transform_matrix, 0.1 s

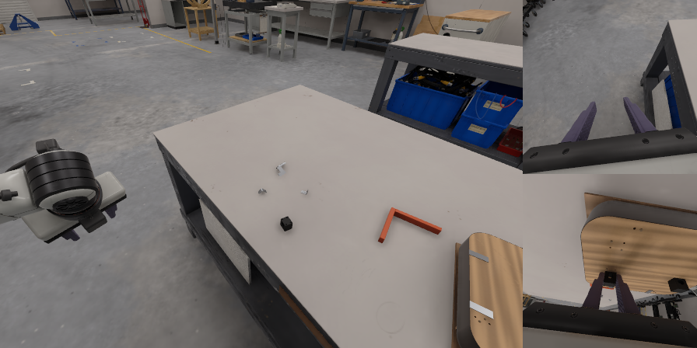R 396 -593 94, 37 60 -71, -85 53 0, 26. L 451 378 147, 34 46 -82, 80 -60 0, 64. Base. Camera 154 3 555, 76 2 -66, 3 -100 0
right matrix: -0.373 -0.850 0.372 0.396 -0.602 0.527 0.600 -0.593 -0.706 0.000 -0.708 0.094; gripper: 0.026
left matrix: 0.490 0.801 0.344 0.451 0.655 -0.598 0.462 0.378 0.576 -0.001 -0.818 0.147; gripper: 0.064
base: 0.000 0.000 0.000

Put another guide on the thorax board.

right matrix: -0.375 -0.850 0.369 0.395 -0.603 0.527 0.599 -0.594 -0.704 0.002 -0.710 0.089; gripper: 0.000
